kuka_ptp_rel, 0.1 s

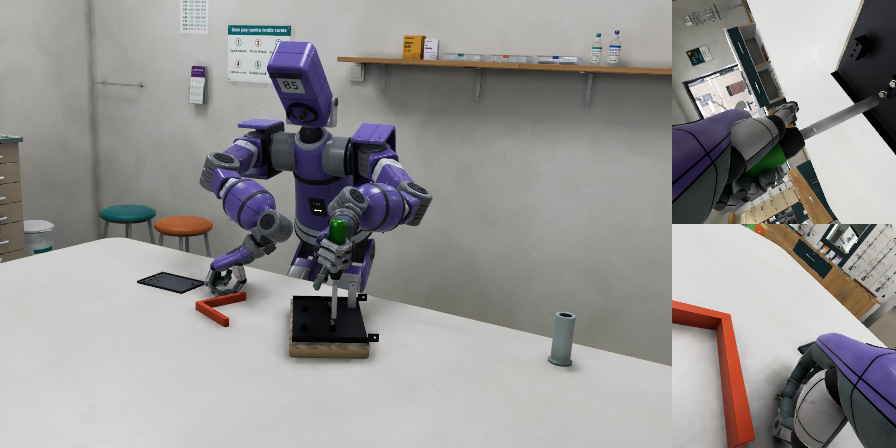R joints 121 -2 -109 63 65 -102 136, 602 -33 754, 4 -10 -99, 35 -93 11, 0, tips 18 40 104, 19 54 107, 7 44 67, -10 42 59. L joints 106 38 -61 65 19 -43 -30, 807 358 934, 59 74 -33, -75 65 10, 0, tips 65 -95 79, 21 -31 72, 5 -28 60, -10 -25 55. Torso joints 293. Base. Camera 2004 725 1324, -92 -31 -23, -33 94 4

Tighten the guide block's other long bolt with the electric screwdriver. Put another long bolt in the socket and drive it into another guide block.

; hold
